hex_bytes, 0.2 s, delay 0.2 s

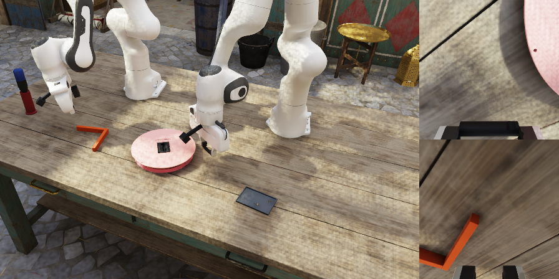R -538 750 1223, 18 98 3, -34 3 94, 22. L 9 753 983, -1 100 -9, -52 7 85, 48. Camera 1603, 1 59 81, 100 -2 0

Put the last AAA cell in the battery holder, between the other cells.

8D9A277B77F08397C4B9997C9AF7CB7AB7D4920735
